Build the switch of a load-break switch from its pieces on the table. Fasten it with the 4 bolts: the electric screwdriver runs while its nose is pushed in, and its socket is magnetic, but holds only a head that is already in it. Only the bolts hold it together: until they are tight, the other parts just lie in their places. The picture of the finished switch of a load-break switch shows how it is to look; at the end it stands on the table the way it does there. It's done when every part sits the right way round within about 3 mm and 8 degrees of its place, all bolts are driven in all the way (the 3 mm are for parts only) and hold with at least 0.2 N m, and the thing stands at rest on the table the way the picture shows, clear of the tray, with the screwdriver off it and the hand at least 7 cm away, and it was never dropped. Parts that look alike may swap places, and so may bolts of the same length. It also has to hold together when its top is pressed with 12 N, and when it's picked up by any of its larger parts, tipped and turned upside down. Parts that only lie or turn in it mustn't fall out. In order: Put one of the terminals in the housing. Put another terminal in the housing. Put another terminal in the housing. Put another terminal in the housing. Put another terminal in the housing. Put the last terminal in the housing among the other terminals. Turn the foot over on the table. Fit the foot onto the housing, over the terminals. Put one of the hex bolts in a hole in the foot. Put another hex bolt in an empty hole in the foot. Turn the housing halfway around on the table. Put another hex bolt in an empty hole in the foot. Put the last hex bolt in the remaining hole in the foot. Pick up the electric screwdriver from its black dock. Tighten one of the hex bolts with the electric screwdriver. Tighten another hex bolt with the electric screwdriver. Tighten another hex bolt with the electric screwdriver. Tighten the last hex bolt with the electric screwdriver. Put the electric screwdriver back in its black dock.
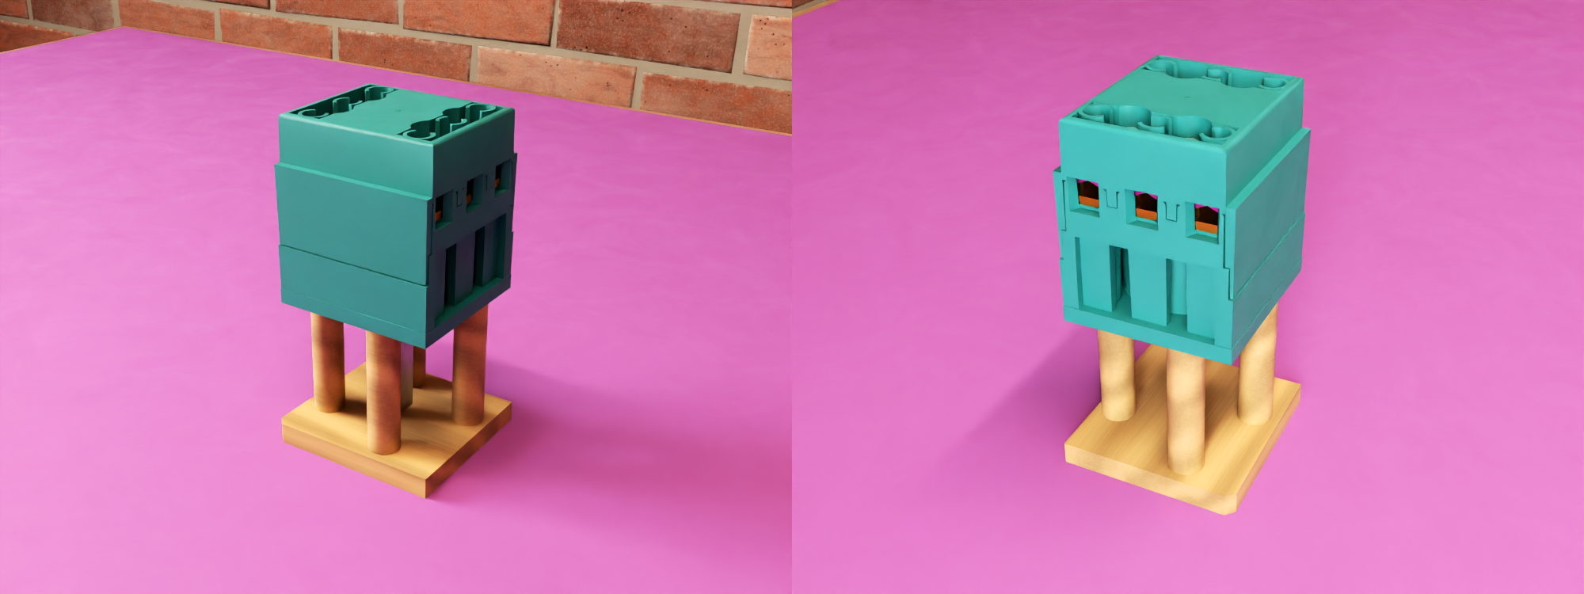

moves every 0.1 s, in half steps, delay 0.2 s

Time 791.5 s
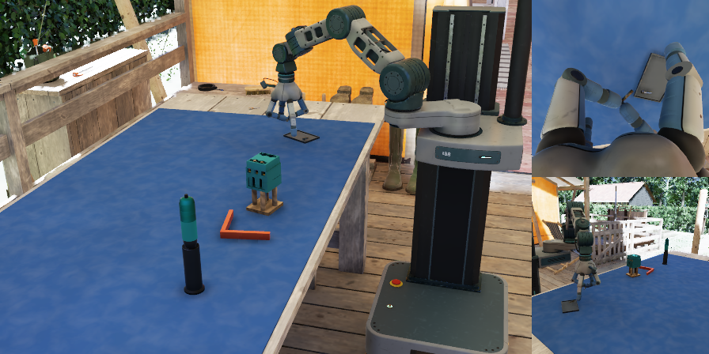C524 R514687796500600500596500529003t500489627i597500656m500512627r403500655e560590752

R487486416498398499500
R487488416498398499500
R485486418498398499500
R486486421500398500500
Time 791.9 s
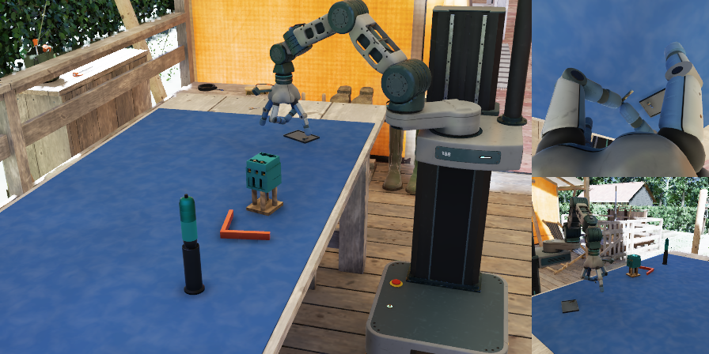C524 R511684779500600500552500585003t500489627i597500656m500512627r403500655e560584741

R487484419500398500500
R488484417501398498500
R487484416501398498500
R484484417498398499500
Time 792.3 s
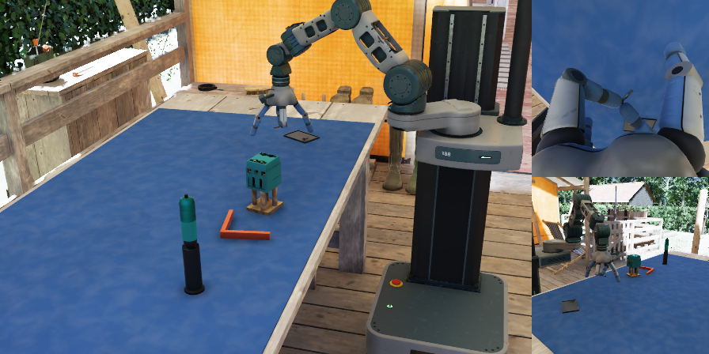C524 R508681762500600500481499598003t500489627i597500656m500512627r403500655e561579731

R484484419498398499500
R483486421498398499500
R483486421498398499500
R484484419500400500500
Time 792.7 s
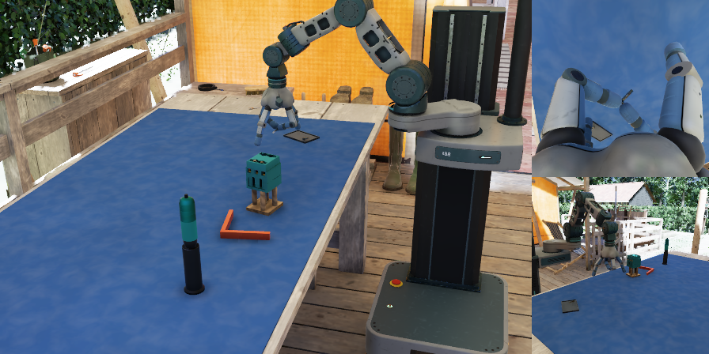C524 R505677745500600500420500560003t500489627i597500656m500512627r403500655e562575721

R487482419500400500500
R487480419500398500500
R485484422500398500500
R483484421500398500500
